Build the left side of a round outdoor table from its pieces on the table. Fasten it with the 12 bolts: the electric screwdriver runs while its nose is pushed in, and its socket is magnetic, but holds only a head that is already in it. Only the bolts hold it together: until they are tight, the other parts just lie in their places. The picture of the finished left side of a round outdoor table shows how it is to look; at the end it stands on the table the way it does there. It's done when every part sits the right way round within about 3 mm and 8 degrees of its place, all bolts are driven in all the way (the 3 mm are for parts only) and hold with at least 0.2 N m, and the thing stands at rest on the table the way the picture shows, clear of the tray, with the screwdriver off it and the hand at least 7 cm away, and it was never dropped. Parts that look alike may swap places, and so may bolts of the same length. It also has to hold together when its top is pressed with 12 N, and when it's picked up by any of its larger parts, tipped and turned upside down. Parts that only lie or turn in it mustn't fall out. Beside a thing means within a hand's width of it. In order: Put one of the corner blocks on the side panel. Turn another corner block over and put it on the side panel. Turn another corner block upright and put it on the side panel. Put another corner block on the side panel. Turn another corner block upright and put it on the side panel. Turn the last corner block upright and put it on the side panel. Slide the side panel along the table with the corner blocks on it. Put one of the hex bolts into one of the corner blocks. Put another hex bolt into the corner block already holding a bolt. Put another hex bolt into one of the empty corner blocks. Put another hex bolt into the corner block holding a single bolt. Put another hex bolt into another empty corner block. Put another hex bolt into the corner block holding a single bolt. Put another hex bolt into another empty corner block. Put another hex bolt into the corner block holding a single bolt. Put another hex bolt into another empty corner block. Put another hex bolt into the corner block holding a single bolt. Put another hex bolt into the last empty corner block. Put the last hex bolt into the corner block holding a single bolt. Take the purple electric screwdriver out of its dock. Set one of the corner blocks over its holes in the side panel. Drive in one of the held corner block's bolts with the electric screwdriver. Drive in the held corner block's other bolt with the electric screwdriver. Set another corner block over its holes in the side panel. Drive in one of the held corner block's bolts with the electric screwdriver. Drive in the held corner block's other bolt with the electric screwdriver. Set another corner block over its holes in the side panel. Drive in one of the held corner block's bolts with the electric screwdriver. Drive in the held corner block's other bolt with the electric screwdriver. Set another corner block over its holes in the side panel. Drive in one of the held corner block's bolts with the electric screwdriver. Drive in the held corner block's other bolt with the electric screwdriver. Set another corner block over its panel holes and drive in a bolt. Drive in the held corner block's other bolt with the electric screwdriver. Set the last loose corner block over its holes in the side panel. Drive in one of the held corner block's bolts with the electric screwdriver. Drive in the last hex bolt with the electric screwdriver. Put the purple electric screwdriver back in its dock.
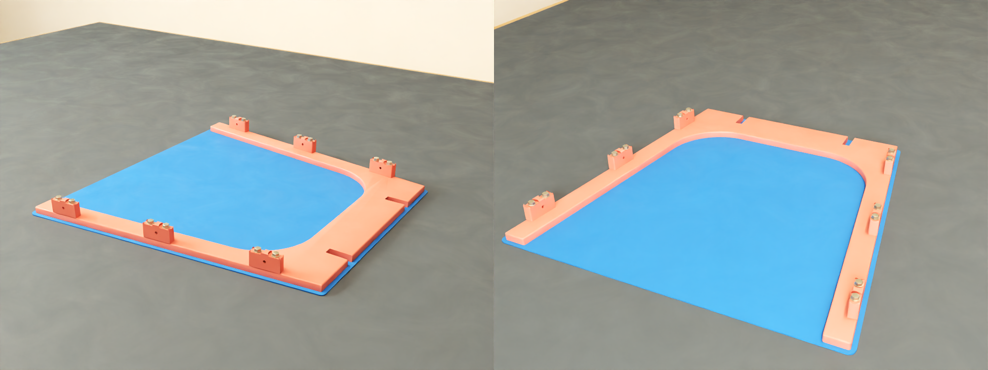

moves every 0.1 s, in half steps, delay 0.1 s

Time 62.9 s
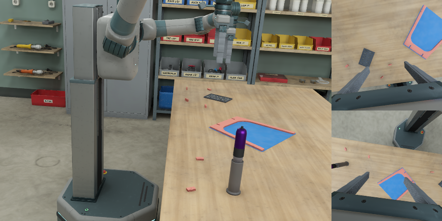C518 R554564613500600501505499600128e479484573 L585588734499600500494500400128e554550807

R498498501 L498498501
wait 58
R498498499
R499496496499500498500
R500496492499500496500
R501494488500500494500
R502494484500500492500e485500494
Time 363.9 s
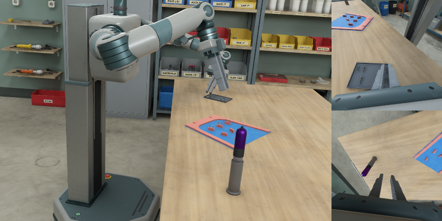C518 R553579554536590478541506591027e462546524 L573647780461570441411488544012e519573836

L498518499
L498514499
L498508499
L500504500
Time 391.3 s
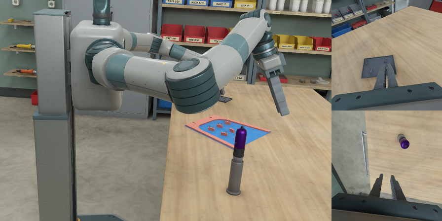C518 R587579499542590492506506600027e513546439 L591642765539573556583498445006e483571743

L480480381457490505500
L477492368453490506500
L477496359448488507500e519490493
L476498357448486509500
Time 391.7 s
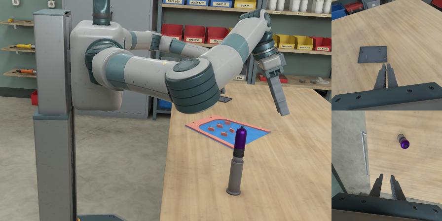C518 R587579499542590492506506600027e513546439 L588637747535584540586488451006e483568744

L477496355447486511500
L477496355449486513500
L475494353448486515500
L473496354450484518500
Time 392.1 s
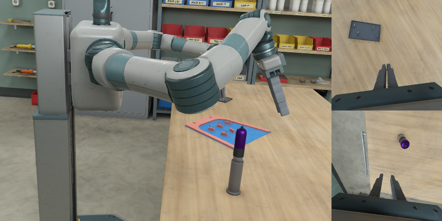C518 R587579499542591492506506600027e513546439 L585637723529594517590479463006e486567742

L473494354450484518500
L473492352452484518500
L473490352451484520500e532512480
L473490352453484523500
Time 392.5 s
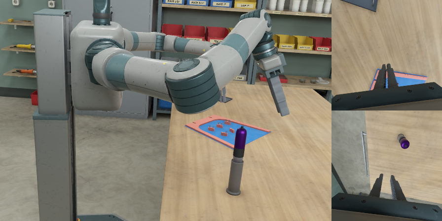C518 R587579499542591492506506600027e513546439 L581636699519598492595480477006e490569740

L475492355452484524500
L475492355454484525500
L474490356454486525500
L474488358455486527500
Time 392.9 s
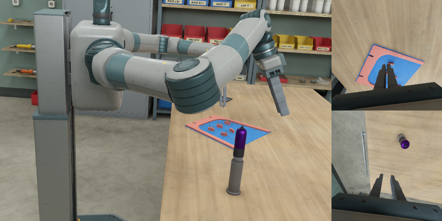C518 R587579499542591492506506600027e513546439 L577634675508594467599488490006e495572736

L474490365457488528500
L476496373462488527500
L480512395470490521500e526538472
L485526417477494517500
